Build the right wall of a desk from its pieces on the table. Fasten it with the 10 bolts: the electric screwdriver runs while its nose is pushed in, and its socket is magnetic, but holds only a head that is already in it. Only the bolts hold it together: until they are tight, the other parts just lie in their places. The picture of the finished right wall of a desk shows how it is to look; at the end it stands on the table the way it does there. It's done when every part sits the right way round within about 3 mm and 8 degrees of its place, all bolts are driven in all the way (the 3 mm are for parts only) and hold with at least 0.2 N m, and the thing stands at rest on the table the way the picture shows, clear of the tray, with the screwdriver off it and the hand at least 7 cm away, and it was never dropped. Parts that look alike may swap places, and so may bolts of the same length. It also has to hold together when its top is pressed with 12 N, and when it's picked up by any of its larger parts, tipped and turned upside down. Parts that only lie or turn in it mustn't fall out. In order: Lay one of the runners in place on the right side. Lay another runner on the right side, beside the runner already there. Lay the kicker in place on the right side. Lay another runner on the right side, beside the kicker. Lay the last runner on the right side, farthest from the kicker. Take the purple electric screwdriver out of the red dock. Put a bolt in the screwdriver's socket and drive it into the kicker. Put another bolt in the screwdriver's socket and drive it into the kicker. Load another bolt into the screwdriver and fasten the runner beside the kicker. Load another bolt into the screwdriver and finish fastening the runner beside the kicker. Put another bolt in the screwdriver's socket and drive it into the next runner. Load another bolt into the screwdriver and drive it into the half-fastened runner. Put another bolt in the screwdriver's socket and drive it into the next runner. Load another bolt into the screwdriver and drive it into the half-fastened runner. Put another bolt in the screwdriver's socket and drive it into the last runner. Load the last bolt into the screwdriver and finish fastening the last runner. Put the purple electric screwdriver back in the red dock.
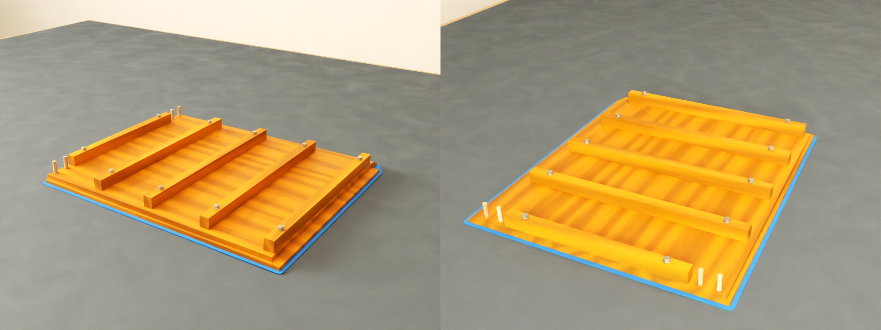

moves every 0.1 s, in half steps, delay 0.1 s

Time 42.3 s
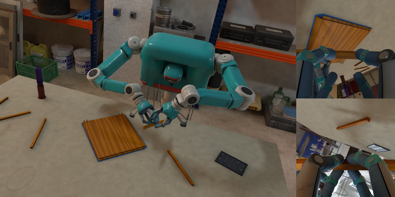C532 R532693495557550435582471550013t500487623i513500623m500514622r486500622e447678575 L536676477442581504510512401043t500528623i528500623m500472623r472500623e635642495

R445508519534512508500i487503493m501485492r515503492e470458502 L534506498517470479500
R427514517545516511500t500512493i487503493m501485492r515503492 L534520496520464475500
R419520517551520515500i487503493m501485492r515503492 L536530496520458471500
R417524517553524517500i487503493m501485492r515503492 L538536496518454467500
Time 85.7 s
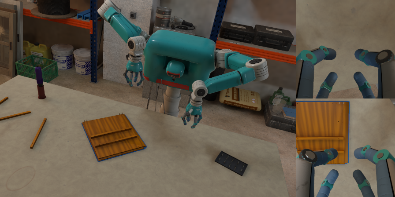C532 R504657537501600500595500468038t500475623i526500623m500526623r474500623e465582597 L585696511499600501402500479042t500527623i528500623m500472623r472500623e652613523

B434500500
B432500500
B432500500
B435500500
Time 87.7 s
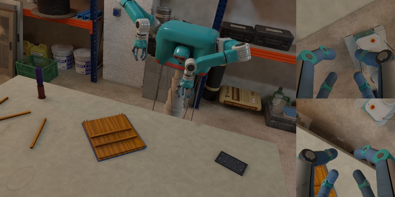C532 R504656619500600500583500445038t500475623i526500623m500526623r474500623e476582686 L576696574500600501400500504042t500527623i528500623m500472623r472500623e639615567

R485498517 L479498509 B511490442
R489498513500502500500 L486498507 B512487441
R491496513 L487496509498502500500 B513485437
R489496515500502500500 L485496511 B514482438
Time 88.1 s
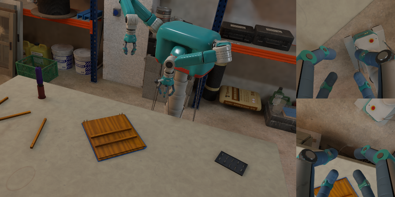C532 R488656640500600500567499426038t500475623i526500623m500526623r474500623e477582712 L547696578500600501404500528042t500527623i528500623m500472623r472500623e606615556

R489498513 L487496511 B515479440
R494498508 L494498508 B516476442
R494498506 L496498508 B517474441
R494498506500498500500 L496498508 B516472443
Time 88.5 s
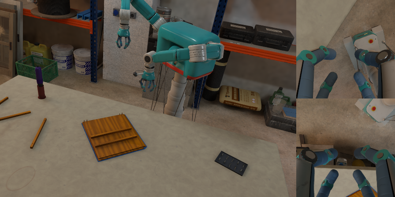C532 R477656664500600500546499411038t500475623i526500623m500526623r474500623e485583736 L519696590500600500414500551042t500527623i528500623m500472623r472500623e571616553

R496496506 L500496508500498500500 B515470446
R498496502500498500500 B515467451
R494496498500496500500 L504498500500496500500 B514464456
R492498496 L504498498 B512463460
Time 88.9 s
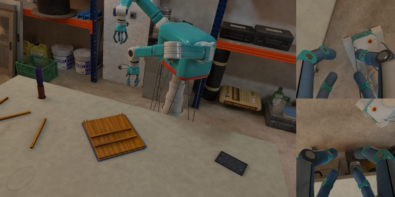C532 R471656685500600499528499404038t500475623i526500623m500526623r474500623e496583752 L497696604500600500427500568042t500527623i528500623m500472623r472500623e540616556

R496498494500496500500 L508496498500496500500 B511461467
R497496490500494500500 L510496495500494500500 B510459474
R493496484500494500500 L509498487500494500500 B507457482
R493498482500494500500 L511498485500494500500 B505456489
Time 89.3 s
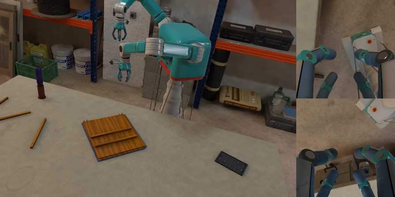C532 R469656698501600499516499401038t500475623i526500623m500526623r474500623e503583760 L484696614501600500436500576042t500527623i528500623m500472623r472500623e520615559

R495496480500494500500 L517496485500492500500 B504454499
R493494478500492500500 L517496481500492500500e511488483 B502453508
R494496476500492500500 L515498477500492500500 B501452516
R497496478500494502500 L515496481502494502500 B505453513
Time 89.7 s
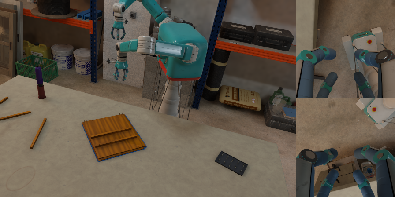C532 R465656697501600499517499401038t500475623i526500623m500526623r474500623e501583756 L482696613501600500434500575042t500527623i528500623m500472623r472500623e518613556

L508498495 B514453510
R494502498500498500500 L496498500 B526453517
R491502491 L497500492500498498500 B536454520
R493498486500498500500 L503500486500496498500 B545455521
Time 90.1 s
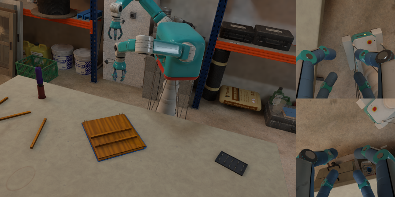C532 R457656695500600499518499402038t500475623i526500623m500526623r474500623e490583754 L474696612500600501434499575042t500527623i528500623m500472623r472500623e505613554

R499496490500498500500 L507498490 B552456522
R500496494500498500500 L504496494 B558457523
R498498494 L500498494 B562458523
R500498492 L500498494 B564460523
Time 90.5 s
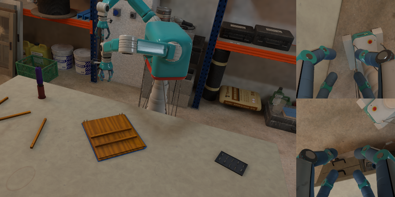C532 R432656689500600500519500402038t500475623i526500623m500526623r474500623e464583748 L450696606500600501433500574042t500527623i528500623m500472623r472500623e481613548

R502496494 L502496494 B563461523
R504494496 L504494496 B561462523
R504496494 L504496496 B557463523
R504498494 L504498494 B550463523
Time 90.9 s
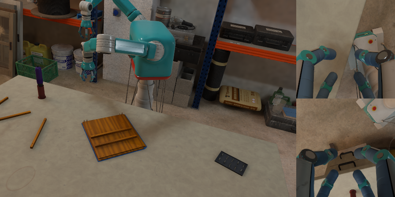C532 R405656683500600500519500402038t500475623i526500623m500526623r474500623e438583743 L423696600501600501433500574042t500527623i528500623m500472623r472500623e455613543

R506496496 L506496494 B543464524
R506496496 L506496496 B533465524
R506494496 L506494496 B523465524
R504496496 L504496496 B511465524
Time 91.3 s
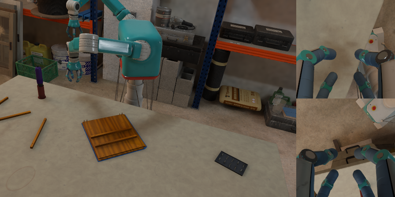C532 R389657679501600500518500402038t500475623i526500623m500526623r474500623e423583739 L407696596501600501433500575042t500527623i528500623m500472623r472500623e441613539

R506496496500498500500 L506496496500498500500 B503465527
R506496492 L508496493 B500466527
R504496496 B500467523
R502498498 L500498498 B501468528
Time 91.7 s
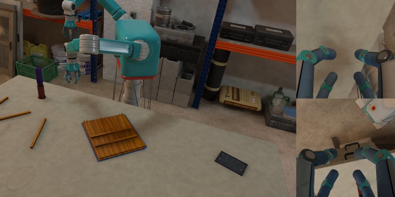C532 R386656672501600500525500403038t500475623i526500623m500526623r474500623e416583734 L409696590501600501429500570042t500527623i528500623m500472623r472500623e446613535

R501498490500498500500 L506498492498498500500 B502469540
R502496472500494500500 L517496477500494502500 B503470550
R502498462500492500500 L522498471500492502500 B504471556
R500498464500494500500 L522498473500492500500 B505473565
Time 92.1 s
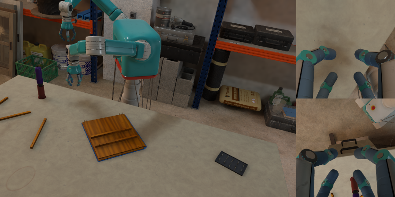C532 R383656658501600500536499407038t500475623i526500623m500526623r474500623e405583721 L415696579500600501421499561042t500527623i528500623m500472623r472500623e460612528

R502498464500494500500 L524496473500492500500 B506475574
R506496462500492502500 L526496472500492500500 B506477580
R510496467500492502500 L526498476500494500500 B507480584
R512496473500494500500 L523498481500496500500 B508482586
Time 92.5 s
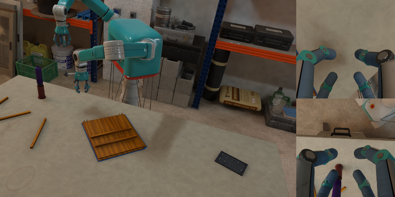C532 R383656629500600500557500418038t500475623i526500623m500526623r474500623e391584695 L433696561500600501408500540042t500527623i528500623m500472623r472500623e489611520

R509498479 L517498485 B510485589
R511498481500498500500 L519496485500496500500 B511488593
R513498479500496500500 L519498485 B511490597
R515496481 L521498489500498500500 B512494595
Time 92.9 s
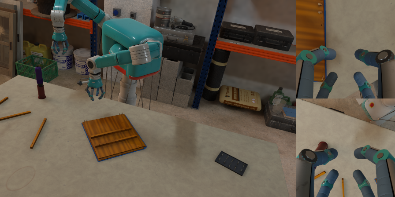C532 R390657599501600500576500435038t500475623i526500623m500526623r474500623e381584664 L457696546500600501401500515042t500527623i528500623m500472623r472500623e521611521

R513496491 L514496493 B513497591
R508498497 L504496494 B514500589
R506496500498502500500 L502496494500502500500 B514503586
R504496500500504500500 L502498494 B514506581
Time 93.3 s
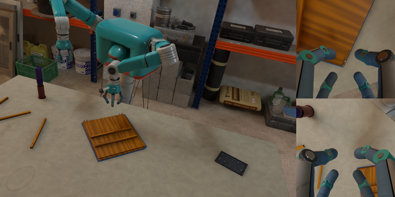C532 R405656572501600500590500457038t500475623i526500623m500526623r474500623e378584632 L482696538499600500401499490042t500527623i528500623m500472623r472500623e551611531

R502498506500504500500 L498498494500504500500 B513508573
R495498512500506500500 L488496495500506500500 B511511562
R487496515500508500500 L480496493500508500500 B510514551
R483496517500508500500 L478496493500508500500 B509516545
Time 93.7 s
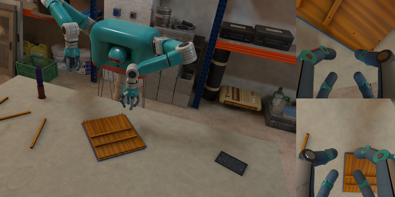C532 R421656552501600501597500476038t500475623i526500623m500526623r474500623e379583605 L504696534499600501405499470042t500527623i528500623m500472623r472500623e571612544

R485498513500508500500 L481498491500508500500 B508519534
R483498513500508500500 L479498491500508500500 B506520527
R485496515500508500500 L478496493500508500500 B504522520
R487494515498506500500 L482496495500506500500 B503523518
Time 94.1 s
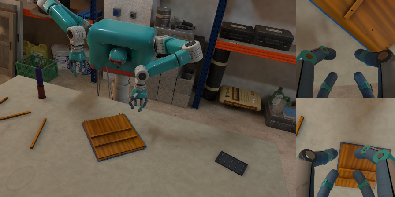C532 R428657544500600501599500483038t500475623i526500623m500526623r474500623e379582594 L512696532499600501407500463042t500527623i528500623m500472623r472500623e576613550

R493494514498504500500 L490494499498504500500 B503524516
R495498510500504500500 L494496498498504500500 B502525510
R492498507502504500500 L490498495500504500500
R489496509500504500500 L488496499500504500500
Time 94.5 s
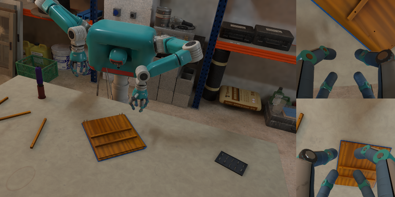C532 R429656543501600500599500483038t500475623i526500623m500526623r474500623e378582592 L512696531499600500407499463042t500527623i528500623m500472623r472500623e575613551

R492498507 L492496500
L496498498500502500500
R500498502 Le494494502
R500496502e504500504
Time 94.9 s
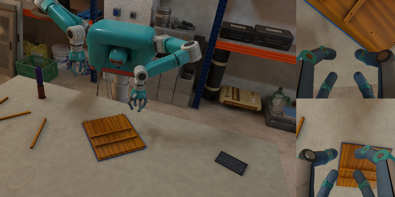C532 R427657544500600500598500482038t500475623i526500623m500526623r474500623e378582593 L511696531499600501406500465042t500527623i528500623m500472623r472500623e574613551

hold
R500494504 L500494502
R498500504500502500500 L498498502
R496498502 L496498500
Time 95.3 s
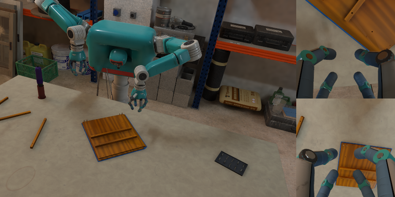C532 R428656545500600500598500482038t500475623i526500623m500526623r474500623e378581593 L511696531499600501406500465042t500527623i528500623m500472623r472500623e574612551

R500498500500500500500 L500498500 B500500500
hold
hold
R496496504 L494498500500502500500
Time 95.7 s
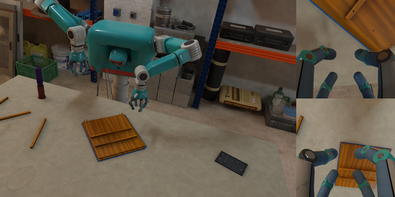C532 R429656545500600500598500483038t500475623i526500623m500526623r474500623e379581593 L513696532499600501407500464042t500527623i528500623m500472623r472500623e575612553

R492500502
hold
R504494506 L504494506
R506496500 L504496502
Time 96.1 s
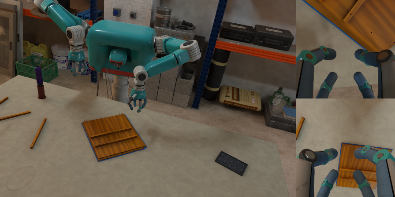C532 R427656545501600500598499482038t500475623i526500623m500526623r474500623e377581594 L511696531499600501406500465042t500527623i528500623m500472623r472500623e574612551

L504498500500498500500
R502498498
hold
hold
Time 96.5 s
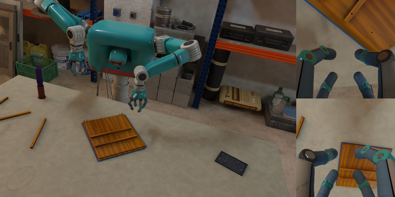C532 R427656544501600500598500482038t500475623i526500623m500526623r474500623e378581594 L511696531499600501406500465042t500527623i528500623m500472623r472500623e574612551

R500498502
hold
hold
hold
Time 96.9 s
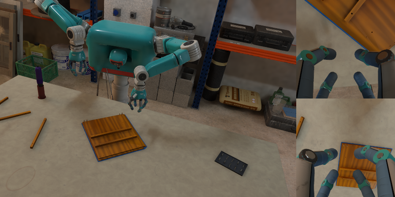C532 R427656544501600500598500482038t500475623i526500623m500526623r474500623e378581593 L511696531499600501406500465042t500527623i528500623m500472623r472500623e574612551

hold
hold
hold
hold
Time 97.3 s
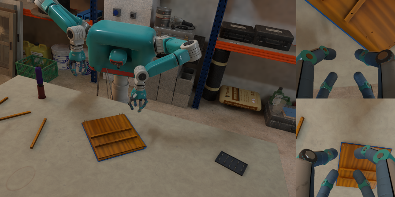C532 R427656545501600500598500482038t500475623i526500623m500526623r474500623e378581593 L511696531499600501406500465042t500527623i528500623m500472623r472500623e574612551

hold
hold
hold
hold
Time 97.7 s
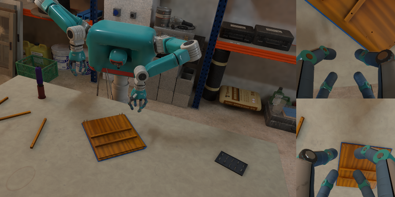C532 R427656545501600500598500482038t500475623i526500623m500526623r474500623e378581594 L511696531499600501406500465042t500527623i528500623m500472623r472500623e574612551

hold
hold
hold
hold
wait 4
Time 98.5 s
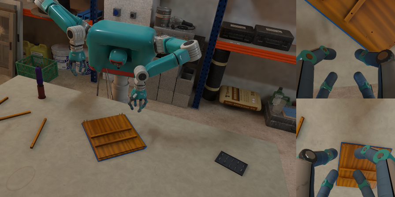C532 R427656545501600500598500482038t500475623i526500623m500526623r474500623e378581594 L511696531499600501406500465042t500527623i528500623m500472623r472500623e574612551

hold
hold
hold
hold
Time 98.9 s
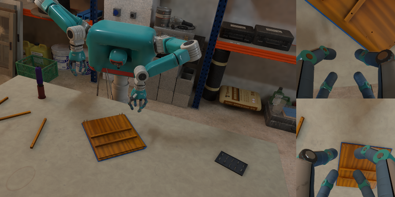C532 R427656545501600500598500482038t500475623i526500623m500526623r474500623e378581594 L511696531499600501406500465042t500527623i528500623m500472623r472500623e574612551

hold
R494500502t500498500i502500500m500502500r498500500
R482504501
R464512498
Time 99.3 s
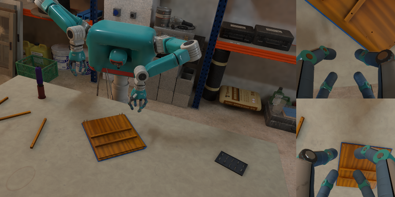C532 R426657544500600500598500482039t500474624i527500623m500527623r474500623e377582594 L511696531499600501406500465042t500527623i528500623m500472623r472500623e574612551

R444520495
R432526496
R426532495
R420538495
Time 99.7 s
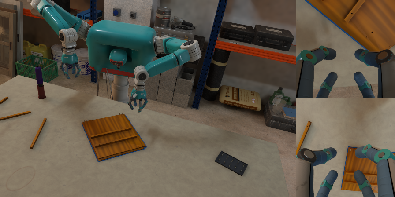C532 R414662543501600500598499482041t500473624i528500623m500528623r473500623e368586596 L511696531499600501406500465042t500527623i528500623m500472623r472500623e574612551

R412546497
R408552494500498500500
R406554494
R408554494
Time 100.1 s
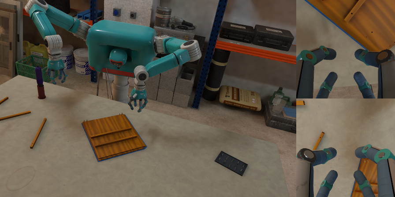C532 R395674541501600501598499482041t500473624i528500623m500528623r473500623e358594600 L511696531499600501406500465042t500527623i528500623m500472623r472500623e574612551

R408554492
R410554492e476532506
R412552491498500502500
R418550491
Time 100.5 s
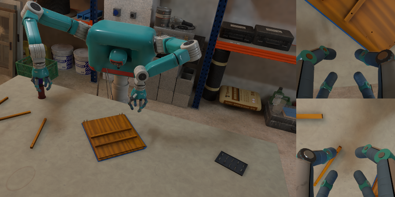C532 R375686539501600501598499483041t500473624i528500623m500528623r473500623e353602601 L511696531499600501406500465042t500527623i528500623m500472623r472500623e574612551

R424548495
R430546498
R432548500
R442544498
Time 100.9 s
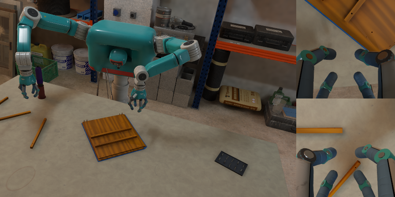C532 R358698538500600500598500483041t500473624i528500623m500528623r473500623e349610601 L511696531499600501406500465042t500527623i528500623m500472623r472500623e574612551

R458532497
R478516497
R492504500
hold
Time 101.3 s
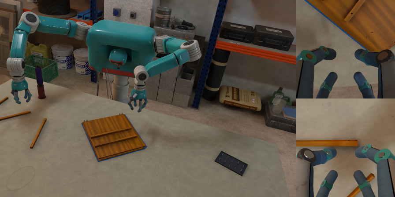C532 R350704537500600500598500483041t500473624i528500623m500528623r473500623e348614600 L511696531499600501407500465042t500527623i528500623m500472623r472500623e574612551

hold
hold
hold
hold
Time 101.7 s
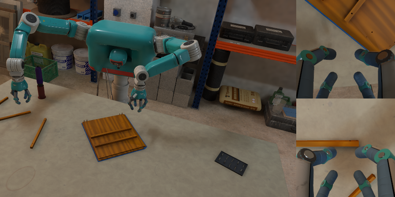C532 R350704537500600500598500483041t500473624i528500623m500528623r473500623e348614600 L511696531499600501407500465042t500527623i528500623m500472623r472500623e574612551

hold
hold
hold
hold
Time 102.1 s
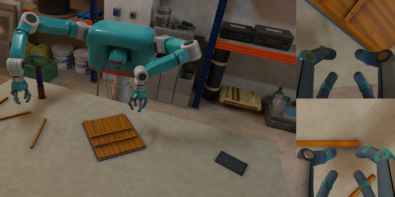C532 R350704537500600500598500483041t500473624i528500623m500528623r473500623e348614600 L511696531499600501407500465042t500527623i528500623m500472623r472500623e574612551

hold
hold
hold
hold
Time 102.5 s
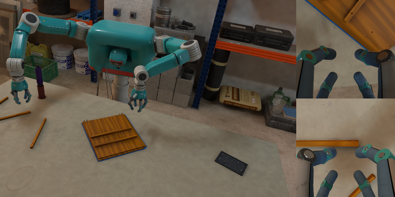C532 R350704537500600500598500483041t500473624i528500623m500528623r473500623e348614600 L511696531499600501407500465042t500527623i528500623m500472623r472500623e574612551

hold
R500498502
R500504502
R500516500
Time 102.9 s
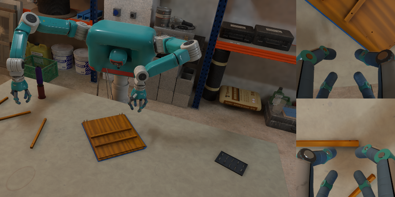C532 R350705537500600500598500483041t500473624i528500623m500528623r473500623e348615600 L511696531499600501407500465042t500527623i528500623m500472623r472500623e574612551

R502532500
R502544500
R500548500500498500500
R500548500
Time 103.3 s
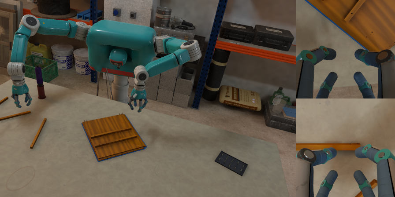C532 R350713537500600500598500483041t500473624i528500623m500528623r473500623e349620597 L511696531499600501407500465042t500527623i528500623m500472623r472500623e574612551

R500544502500500500500
R500538502
R500528502
R500522500
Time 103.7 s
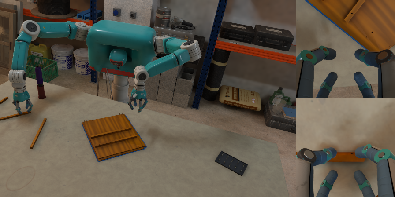C532 R350723537500600500599500483041t500473624i528500623m500528623r473500623e350626595 L511696531499600501407500465042t500527623i528500623m500472623r472500623e574612551

R502514500
R502508500
hold
hold
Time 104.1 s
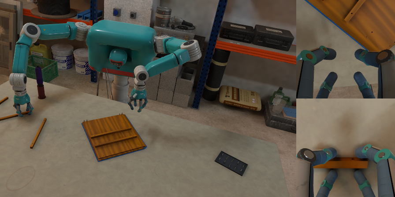C532 R351726536500600500599500483041t500473623i528500623m500528623r473500623e351627594 L511696531499600501407500465042t500527623i528500623m500472623r472500623e574612551

Rt500506500i495500500m500495500r505500500
hold
Rt500506500i495500500m500495500r506500500
Rt500506500i495500500m500495500r506500500
